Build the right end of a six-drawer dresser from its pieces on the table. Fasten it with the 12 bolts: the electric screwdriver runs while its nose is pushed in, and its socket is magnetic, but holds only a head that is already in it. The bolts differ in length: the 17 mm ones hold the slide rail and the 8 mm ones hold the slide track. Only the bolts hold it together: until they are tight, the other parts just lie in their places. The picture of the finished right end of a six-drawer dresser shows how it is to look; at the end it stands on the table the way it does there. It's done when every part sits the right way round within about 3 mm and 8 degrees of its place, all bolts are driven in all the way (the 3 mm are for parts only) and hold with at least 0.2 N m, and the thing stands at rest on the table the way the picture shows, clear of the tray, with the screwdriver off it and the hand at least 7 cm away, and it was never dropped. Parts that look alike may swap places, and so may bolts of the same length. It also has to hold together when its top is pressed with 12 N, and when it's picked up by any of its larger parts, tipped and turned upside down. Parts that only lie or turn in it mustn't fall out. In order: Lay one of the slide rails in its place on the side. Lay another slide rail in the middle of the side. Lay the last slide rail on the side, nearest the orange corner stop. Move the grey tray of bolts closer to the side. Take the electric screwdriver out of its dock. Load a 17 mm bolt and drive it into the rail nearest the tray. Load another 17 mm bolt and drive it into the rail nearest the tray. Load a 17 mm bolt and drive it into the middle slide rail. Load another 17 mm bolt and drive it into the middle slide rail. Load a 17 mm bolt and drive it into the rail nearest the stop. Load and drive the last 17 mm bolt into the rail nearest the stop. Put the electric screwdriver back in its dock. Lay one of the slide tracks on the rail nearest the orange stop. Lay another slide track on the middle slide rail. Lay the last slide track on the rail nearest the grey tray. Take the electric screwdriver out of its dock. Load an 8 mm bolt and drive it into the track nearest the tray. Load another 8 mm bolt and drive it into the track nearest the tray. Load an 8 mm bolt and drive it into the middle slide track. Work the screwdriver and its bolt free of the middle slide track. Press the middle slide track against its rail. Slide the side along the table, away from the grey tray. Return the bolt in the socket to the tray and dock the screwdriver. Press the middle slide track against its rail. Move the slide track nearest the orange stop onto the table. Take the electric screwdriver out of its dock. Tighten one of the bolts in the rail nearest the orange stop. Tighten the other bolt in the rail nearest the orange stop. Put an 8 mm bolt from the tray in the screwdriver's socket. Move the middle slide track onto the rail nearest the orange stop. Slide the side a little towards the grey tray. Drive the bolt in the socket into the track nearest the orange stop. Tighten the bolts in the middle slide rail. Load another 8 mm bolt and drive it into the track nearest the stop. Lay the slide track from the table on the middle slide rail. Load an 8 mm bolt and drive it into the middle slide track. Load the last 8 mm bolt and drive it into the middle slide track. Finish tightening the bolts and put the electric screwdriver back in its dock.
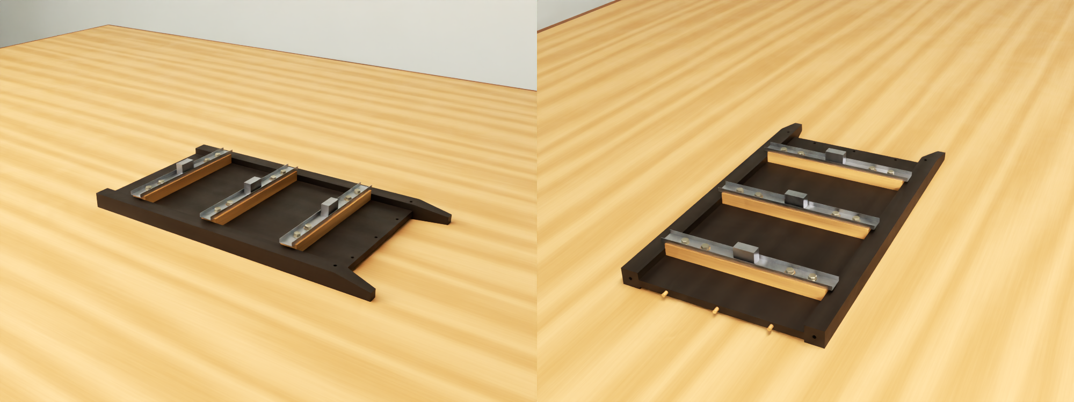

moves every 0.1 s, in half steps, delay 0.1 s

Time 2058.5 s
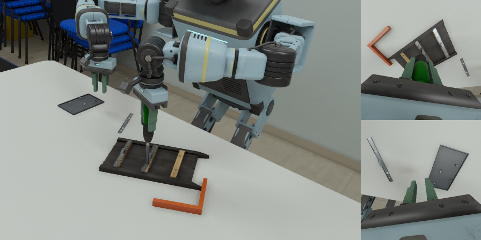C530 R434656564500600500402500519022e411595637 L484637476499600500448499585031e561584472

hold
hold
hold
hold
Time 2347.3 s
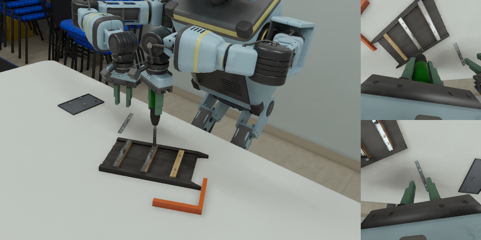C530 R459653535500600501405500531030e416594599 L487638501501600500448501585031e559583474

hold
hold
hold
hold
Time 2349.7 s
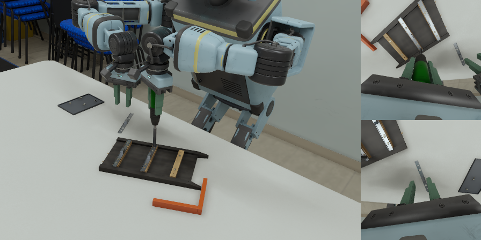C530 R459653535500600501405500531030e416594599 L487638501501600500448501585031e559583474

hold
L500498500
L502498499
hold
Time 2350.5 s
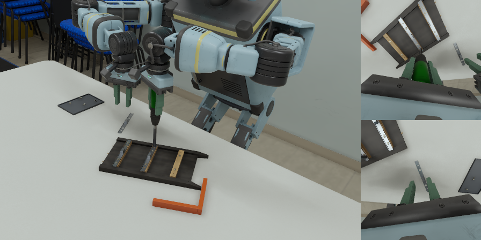C530 R459653536500600501405500531030e416594599 L488638501500600500448500585031e560584473

hold
hold
hold
hold
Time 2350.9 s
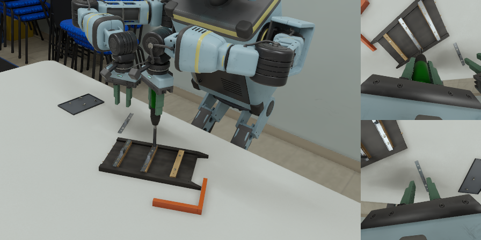C530 R459653536500600501405500531030e416594599 L488638501500600500448500585031e560584473

hold
hold
hold
hold
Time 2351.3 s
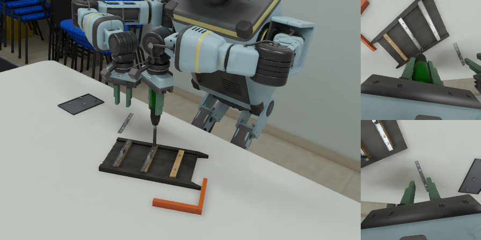C530 R459653535500600501405500531030e416594599 L488638501500600500448500585031e560584473

hold
hold
hold
hold
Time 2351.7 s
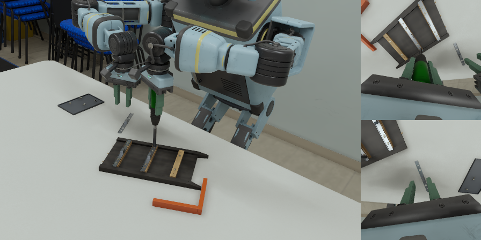C530 R459653535500600501405500531030e416594599 L488638501500600500448500585031e560584473

hold
hold
hold
hold
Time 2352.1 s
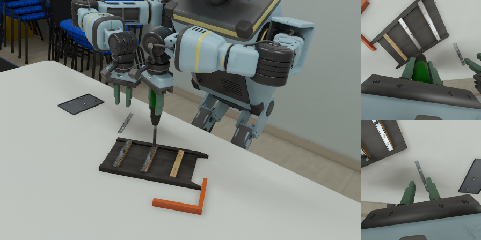C530 R459653535500600501405500531030e416594599 L488638501500600500448500585031e560584473

hold
hold
L500494500
L500484500
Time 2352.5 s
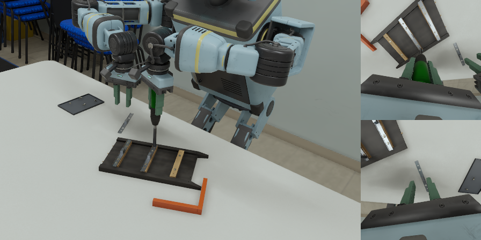C530 R459653535500600501405500531030e416594599 L488638501500600500448500585031e560584473

L500472500
L497458500
L503450495
L529452485
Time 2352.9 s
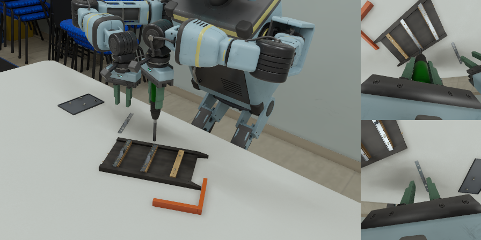C530 R459653535500600501405500531030e416594599 L487631500500600500448500585031e560581474

L557460473e558478483
Re500500503 L580468465
L590476462
L595482459e596500483
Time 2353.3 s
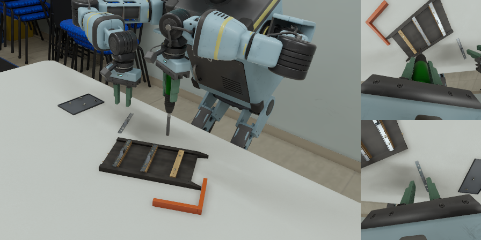C530 R459653536500600501405500531030e416593599 L501624495500600500448500585031e571577471

L591474457
L591476457
L592478455
L592480458e596502506
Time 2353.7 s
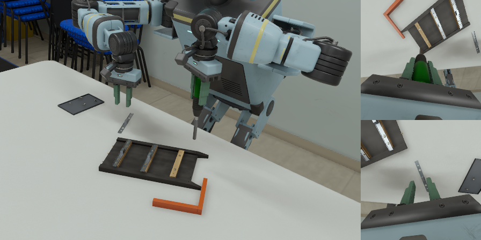C530 R459653535500600501405500531030e416595599 L520619485500600500448500585031e592578468

L587482465
L569484474
L546488481
L523492490
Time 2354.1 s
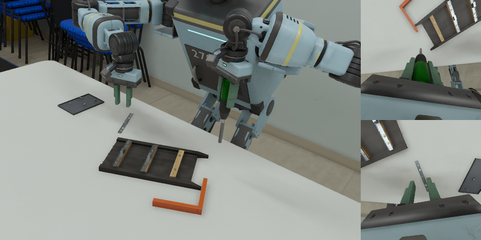C530 R459653536500600501405500531030e416594599 L537616478500600500448500585031e610579470

hold
hold
hold
hold
hold
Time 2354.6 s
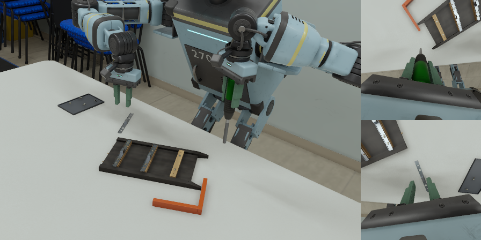C530 R459653535500600501405500531030e416594599 L539616478500600500448500585031e613580470

hold
R500500500500500500520
R503500488
R508502471
R522506447500496500500
R536506426500494500500
